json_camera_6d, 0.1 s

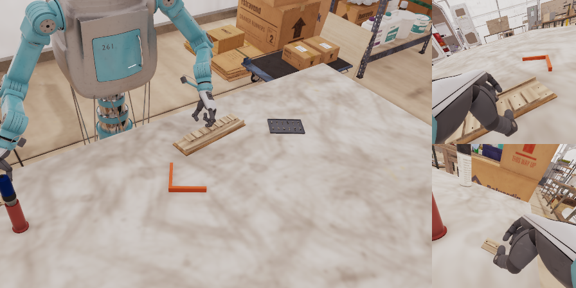R -711 145 1364, 15 94 32, -86 28 -42, 6, tips 18 32 106, 18 62 108, 7 43 74. L -60 -77 1671, -33 91 26, -66 -42 62, 30, tips 15 -16 107, 16 -78 108, 7 -43 74. Base. Camera 1060, 6 -77 -64
{"right": {"position": [-0.711, 0.145, 1.364], "rotation": [0.488, 0.211, -0.847, -0.860, 0.283, -0.425], "gripper": 0.006, "thumb": [0.018, 0.032, 0.106], "index": [0.018, 0.062, 0.108], "middle": [0.007, 0.043, 0.074]}, "left": {"position": [-0.060, -0.077, 1.671], "rotation": [-0.670, -0.033, -0.741, -0.663, -0.422, 0.618], "gripper": 0.030, "thumb": [0.015, -0.016, 0.107], "index": [0.016, -0.078, 0.108], "middle": [0.007, -0.043, 0.074]}, "base": [0.000, 0.000, 0.000]}

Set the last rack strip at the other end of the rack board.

{"right": {"position": [-0.711, 0.146, 1.364], "rotation": [0.488, 0.211, -0.847, -0.860, 0.283, -0.425], "gripper": 0.006, "thumb": [0.018, 0.031, 0.106], "index": [0.018, 0.061, 0.108], "middle": [0.007, 0.044, 0.073]}, "left": {"position": [-0.060, -0.076, 1.671], "rotation": [-0.670, -0.034, -0.742, -0.663, -0.422, 0.618], "gripper": 0.030, "thumb": [0.015, -0.015, 0.107], "index": [0.016, -0.078, 0.108], "middle": [0.007, -0.043, 0.074]}, "base": [0.000, 0.000, 0.000]}
